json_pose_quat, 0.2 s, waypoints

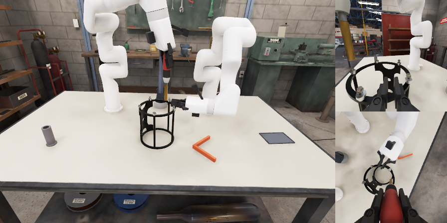R 451 41 420, -9 23 -97, 92 38 0, 31. L 379 90 204, -18 -98 0, -98 18 -1, 12. Camera 1145 40 559, -89 1 -46, 0 100 3
{"right": {"position": [0.451, 0.041, 0.420], "rotation": [0.103, -0.552, -0.825, -0.072], "gripper": 0.031}, "left": {"position": [0.379, 0.090, 0.204], "rotation": [0.543, 0.451, -0.543, 0.455], "gripper": 0.012}}

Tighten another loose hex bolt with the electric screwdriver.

{"right": {"position": [0.435, 0.067, 0.414], "rotation": [0.104, -0.551, -0.825, -0.073], "gripper": 0.000}, "left": {"position": [0.378, 0.090, 0.199], "rotation": [0.541, 0.453, -0.544, 0.454]}}
